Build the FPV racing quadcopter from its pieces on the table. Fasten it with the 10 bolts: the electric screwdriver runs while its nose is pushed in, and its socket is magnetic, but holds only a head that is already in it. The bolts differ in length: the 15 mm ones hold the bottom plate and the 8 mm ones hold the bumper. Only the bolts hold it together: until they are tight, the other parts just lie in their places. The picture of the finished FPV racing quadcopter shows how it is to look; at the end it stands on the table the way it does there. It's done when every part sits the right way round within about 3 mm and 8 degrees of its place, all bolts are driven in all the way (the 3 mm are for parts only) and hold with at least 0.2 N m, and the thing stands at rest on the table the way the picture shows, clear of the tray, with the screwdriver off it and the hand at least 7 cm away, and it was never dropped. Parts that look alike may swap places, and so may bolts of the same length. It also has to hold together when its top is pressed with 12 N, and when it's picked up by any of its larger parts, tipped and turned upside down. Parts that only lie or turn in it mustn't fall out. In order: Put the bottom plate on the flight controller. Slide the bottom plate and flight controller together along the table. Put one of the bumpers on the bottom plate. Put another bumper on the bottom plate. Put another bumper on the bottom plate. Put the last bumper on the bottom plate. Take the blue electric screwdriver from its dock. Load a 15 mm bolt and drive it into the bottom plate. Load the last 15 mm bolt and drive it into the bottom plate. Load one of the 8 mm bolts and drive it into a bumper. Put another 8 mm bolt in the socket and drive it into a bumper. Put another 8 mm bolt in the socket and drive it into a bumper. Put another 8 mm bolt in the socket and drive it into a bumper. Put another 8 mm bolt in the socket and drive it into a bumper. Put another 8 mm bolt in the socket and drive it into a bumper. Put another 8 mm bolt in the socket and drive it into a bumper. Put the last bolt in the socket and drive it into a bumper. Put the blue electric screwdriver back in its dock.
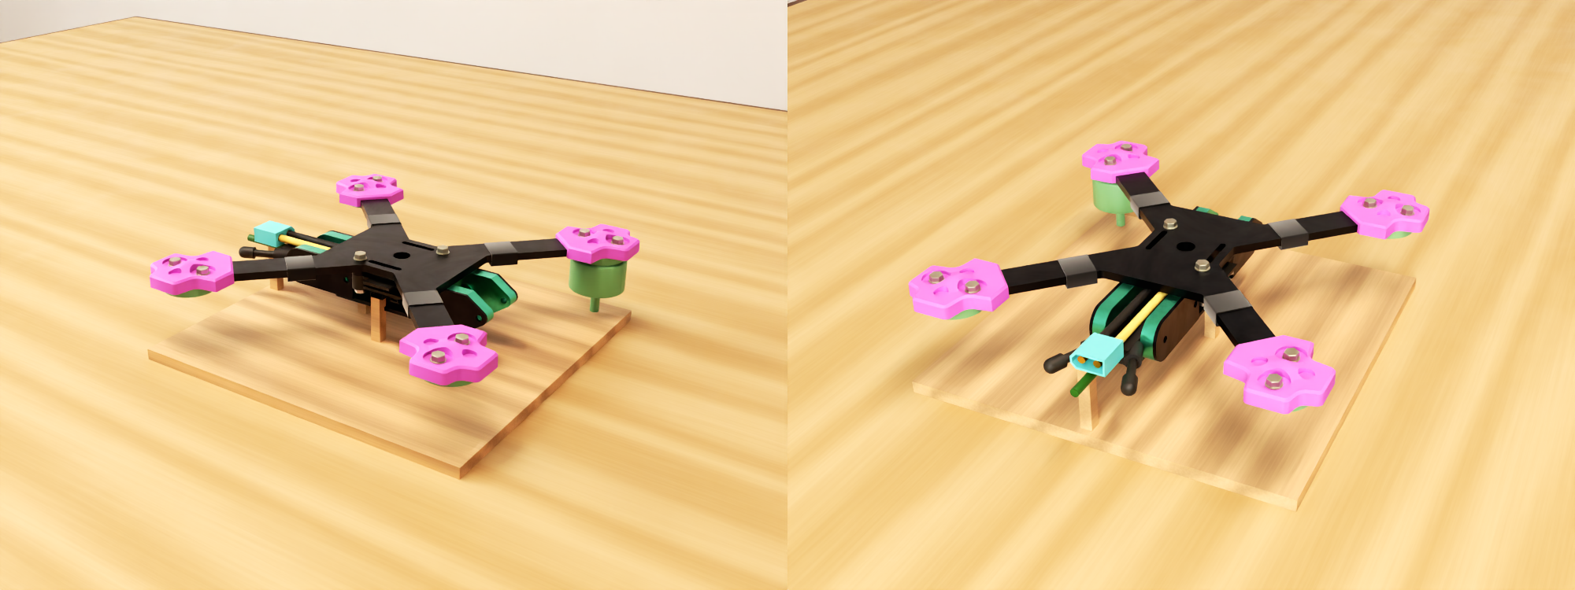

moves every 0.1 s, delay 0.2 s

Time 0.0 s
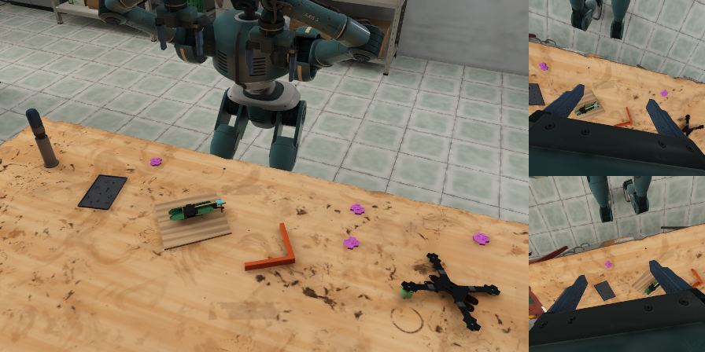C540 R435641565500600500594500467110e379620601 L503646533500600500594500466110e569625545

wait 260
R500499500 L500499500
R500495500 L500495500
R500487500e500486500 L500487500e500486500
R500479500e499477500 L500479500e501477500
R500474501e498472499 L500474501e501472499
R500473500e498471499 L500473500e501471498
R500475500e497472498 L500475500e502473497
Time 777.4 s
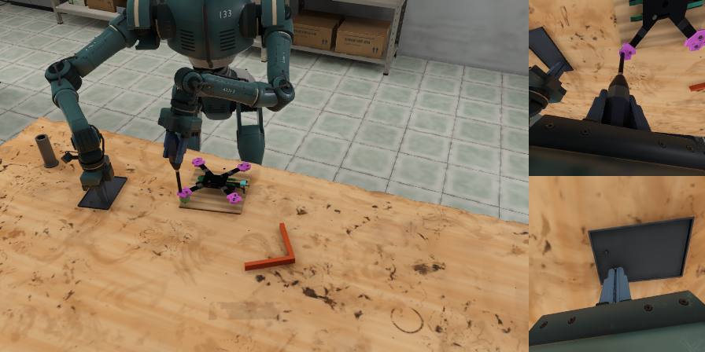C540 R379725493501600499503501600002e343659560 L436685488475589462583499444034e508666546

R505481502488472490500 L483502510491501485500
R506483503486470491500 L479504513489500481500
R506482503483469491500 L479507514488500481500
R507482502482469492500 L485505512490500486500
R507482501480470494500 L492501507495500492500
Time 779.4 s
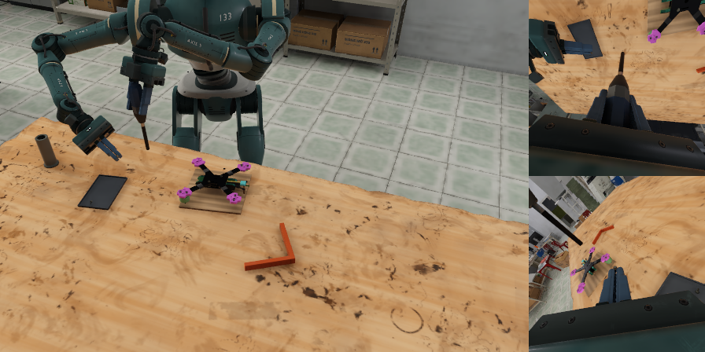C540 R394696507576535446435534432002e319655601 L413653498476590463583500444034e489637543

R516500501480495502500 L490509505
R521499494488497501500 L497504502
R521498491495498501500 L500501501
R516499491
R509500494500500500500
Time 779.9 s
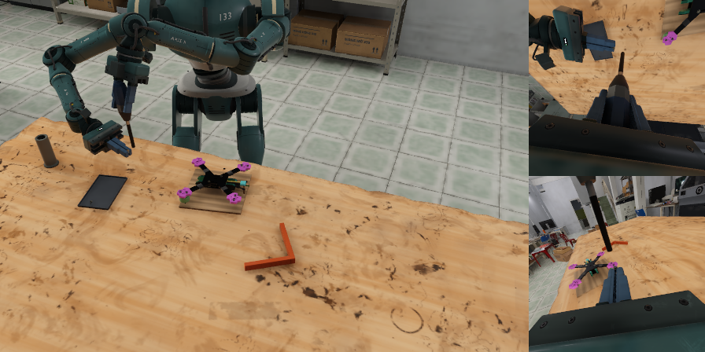C540 R403694508582515445444501417002e324669602 L403655503475589463583500444034e483635545

hold
hold
hold
hold
hold
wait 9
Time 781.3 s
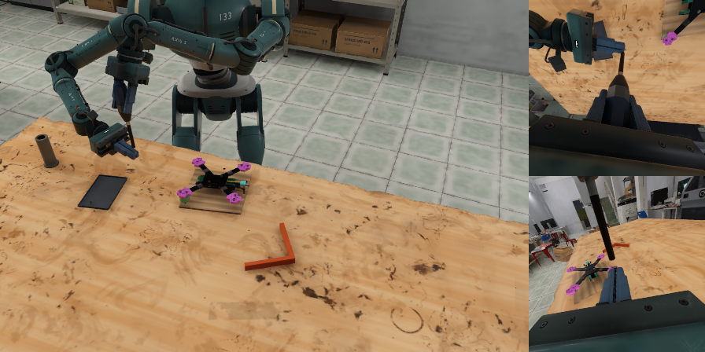C540 R406694506582515445444500417002e325670600 L403655503475590463583500444034e483635545

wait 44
L500502500
L500505500
L500506500
R500499500 L500506500
L500504500
L501503500
L501502500
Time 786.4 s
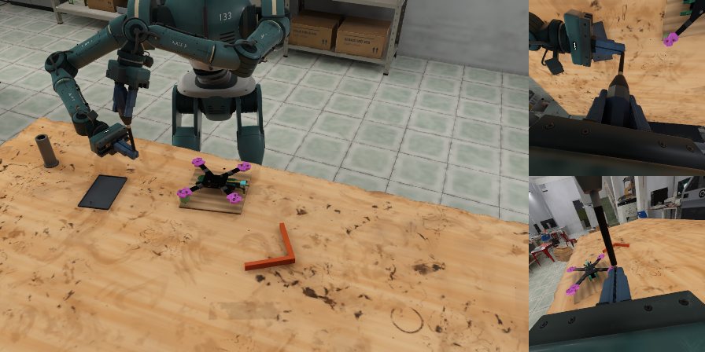C540 R406694506582515445444500417002e324670600 L403658502475590463583500444034e483637544

L500502500
L500502500
L500503501500500500500
R501499500499500500500 L501505500
L501508500
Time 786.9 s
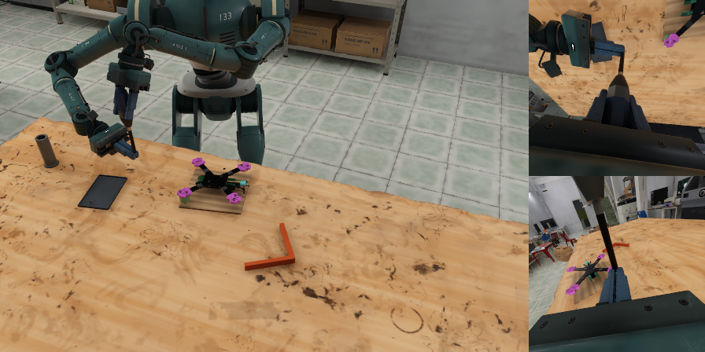C540 R406694506582516445444500417002e324670600 L403660502475590463583500444034e483638544

hold
L500498500
L500494500
R500497500 L500497500
L500499500
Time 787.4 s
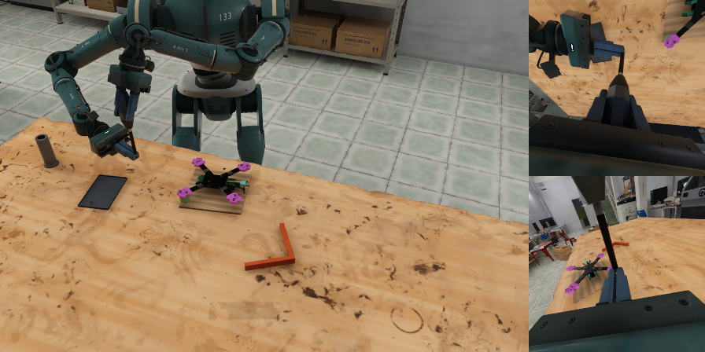C540 R406694506582516445444500417001e325670600 L404660502476590463583500444034e484638544

hold
hold
hold
hold
hold
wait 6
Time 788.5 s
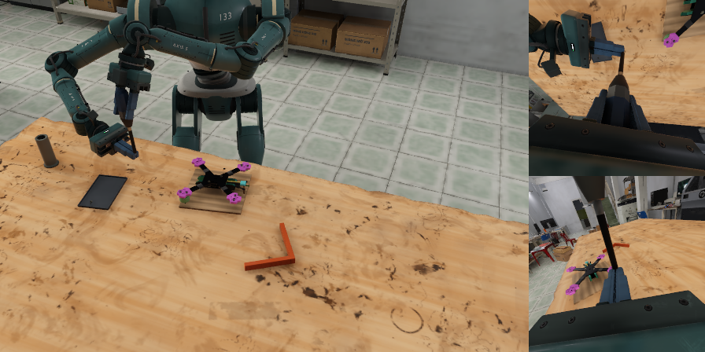C540 R406694506582515445444500417001e325670600 L404660502475590463583500444034e484638544

hold
hold
hold
hold
hold
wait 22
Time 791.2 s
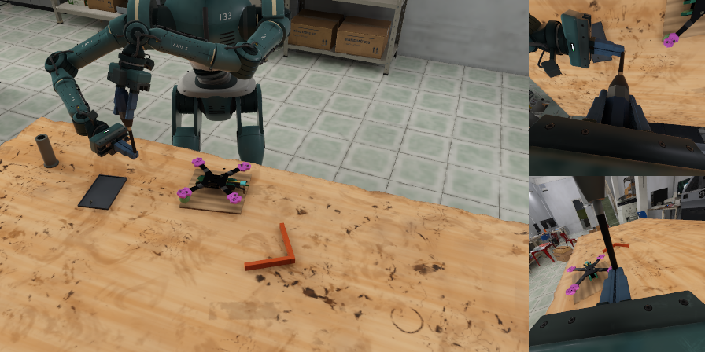C540 R406694506582515445444500417001e325670600 L404660502475590463583500444034e484638544

hold
hold
hold
hold
R500500500500500500514
R500500500500500500509
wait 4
L500498500
R497500503 L500492500
R493500505 L502487502
